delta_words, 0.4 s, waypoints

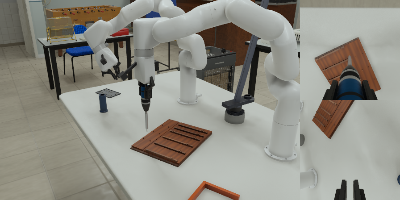R -197 473 1491, 51 81 -30, -86 50 -9, 10. L -30 415 1084, 0 100 1, -48 -1 88, 37. Camera 688, -1 39 92, 100 3 0

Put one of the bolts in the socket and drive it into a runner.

R left 28 down 17 away 78 tipaway 16 cw 12 tipleft 3 L right 12 down 42 near 42 tipaway 0 close 10
